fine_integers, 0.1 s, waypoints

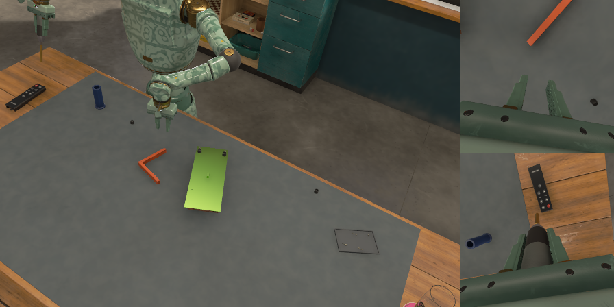R 471 -315 1047, 30 0 -95, -1 -100 0, 33. L 489 343 851, 1 1 -100, 24 -97 -1, 32. Base. Camera 1423 1088 1930, -64 -29 -71, -50 86 9
47111,-31512,104659,31037,-98,4805,3300,48863,34318,85094,-31108,-3779,-128,3236,0,0,0

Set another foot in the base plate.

47056,-31477,104779,31099,-113,4758,2337,48008,26459,84335,-31227,-3744,-86,3236,-3,-24,0
